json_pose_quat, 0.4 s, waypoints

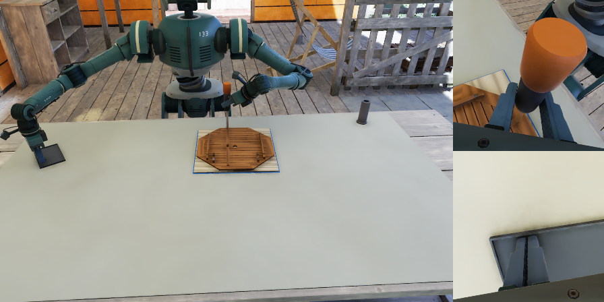R 449 -598 15, 0 0 -100, -82 -57 0, 2. L 274 150 147, -51 -61 -60, -77 64 0, 29. Base. Camera 1610 95 793, -83 3 -55, 5 100 -1
{"right": {"position": [0.449, -0.598, 0.015], "rotation": [0.002, -0.887, 0.462, 0.002], "gripper": 0.002}, "left": {"position": [0.274, 0.150, 0.147], "rotation": [0.405, 0.377, -0.811, 0.190], "gripper": 0.029}, "base": [0.000, 0.000, 0.000]}

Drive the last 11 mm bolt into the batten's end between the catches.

{"right": {"position": [0.449, -0.598, 0.016], "gripper": 0.000}, "left": {"position": [0.274, 0.150, 0.144], "rotation": [0.405, 0.384, -0.808, 0.191], "gripper": 0.000}}
